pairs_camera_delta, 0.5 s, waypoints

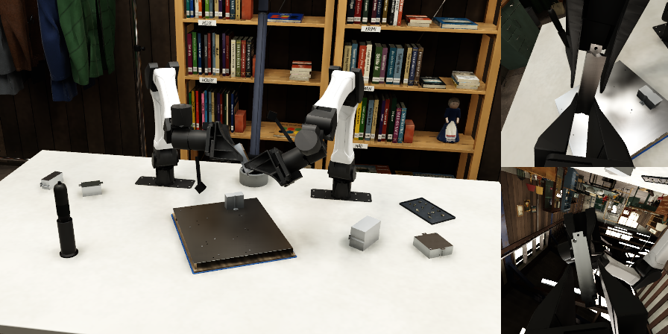R -26 -21 1436, 96 7 -26, 26 6 96, 36. L -3 -6 1429, -87 45 19, 25 7 97, 19. Camera 791, 2 -92 -40

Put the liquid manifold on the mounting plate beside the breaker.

R: position x=-30 y=+1 z=+1 rotation rx=+1.0 ry=+1.1 rz=+0.5 | L: position x=+5 y=+4 z=+11 rotation rx=+1.2 ry=+1.0 rz=-2.0 grip=-10
